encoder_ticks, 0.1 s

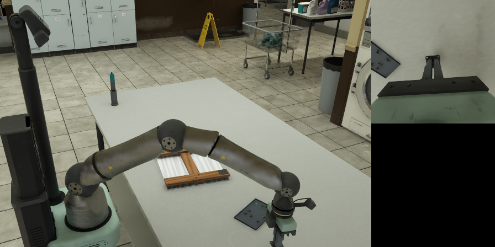R joints 36 51 -1 64 1 65 -25, 575 -391 61, 1 0 -100, -20 -98 0, 5. Torso joints 404. Base. Camera -37 -1059 919, 35 82 -45, 92 -39 0
2456,2629,2040,2778,2057,2782,1763,5,404,0,0,2048

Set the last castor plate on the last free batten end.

2433,2549,2039,2876,2054,2766,1782,0,404,0,0,2048
